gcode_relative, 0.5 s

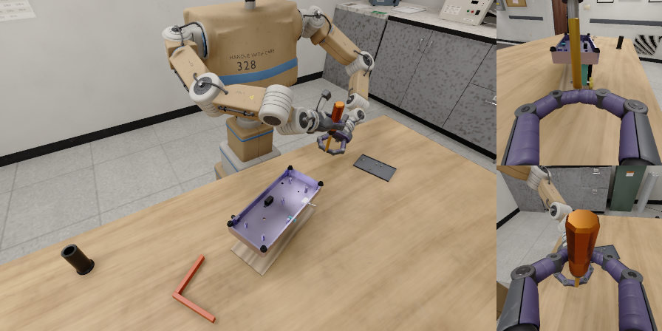R 453 62 292, -20 91 -37, 98 18 -9, 22, tips 0 -19 145, 0 19 146. L 433 82 137, 33 -93 -14, -94 -34 7, 0, tips 0 6 129, 0 -5 130. Base. Camera 911 -503 717, -65 35 -68, 49 87 -2

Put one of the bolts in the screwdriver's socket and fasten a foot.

T1 G91 G1 X0.0 Y0.0 Z0.0 A0.0 B0.0 C0.0 S7.1
T2 G91 G1 X-1.7 Y1.8 Z-10.3
T2 M100 (index) 0.0 -0.6 1.2
